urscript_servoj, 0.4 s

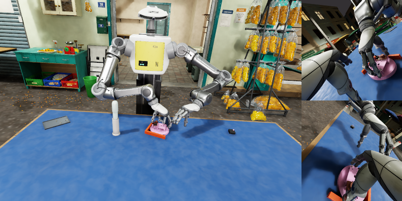R joints 43 20 -66 112 38 -71 17, 480 105 37, -2 -6 -100, 34 94 -6, 94, tips 10 -4 134, 26 107 136, 7 106 135, -11 44 72. L joints 10 63 -40 124 48 -16 4, 538 213 85, 32 -38 -87, -56 66 -50, 104, tips 9 10 133, 24 -111 135, 7 -112 135, -11 -114 131. Torso joints 715. Base. Camera 1391 39 628, -90 -1 -43, -3 100 5
servoj([0.7465, 0.3554, -1.1530, 1.9589, 0.6688, -1.2312, 0.3021]) # right
rq_move(24) # right
set_thumb([0.010, -0.004, 0.134]) # right
set_index([0.026, 0.107, 0.136]) # right
set_middle([0.007, 0.106, 0.135]) # right
set_ring([-0.011, 0.044, 0.072]) # right
servoj([0.1781, 1.1065, -0.6958, 2.1697, 0.8427, -0.2868, 0.0769]) # left
rq_move(0) # left
set_thumb([0.009, 0.010, 0.133]) # left
set_index([0.024, -0.111, 0.135]) # left
set_middle([0.007, -0.112, 0.135]) # left
set_ring([-0.011, -0.114, 0.131]) # left
set_torso([0.715])
set_base([0.000, 0.000, 0.0000])

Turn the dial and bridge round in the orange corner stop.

rq_move(69) # right
set_thumb([0.011, 0.003, 0.134]) # right
set_index([0.026, 0.097, 0.136]) # right
set_middle([0.006, 0.095, 0.135]) # right
set_thumb([0.008, 0.011, 0.133]) # left
set_index([0.024, -0.113, 0.135]) # left
set_base([0.000, 0.000, 0.0001])
